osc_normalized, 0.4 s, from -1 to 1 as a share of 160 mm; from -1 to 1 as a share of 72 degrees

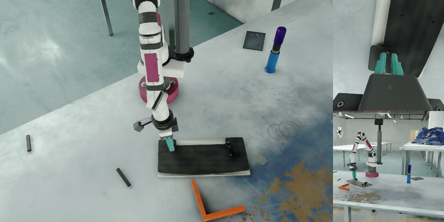R 292 116 40, -4 12 -99, 95 30 -1, 10. Camera 812 264 857, -63 -18 -76, -21 98 -6

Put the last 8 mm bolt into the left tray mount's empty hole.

[-0.008, 0.013, 0.124, -0.001, 0.003, 0.018, 0.75]
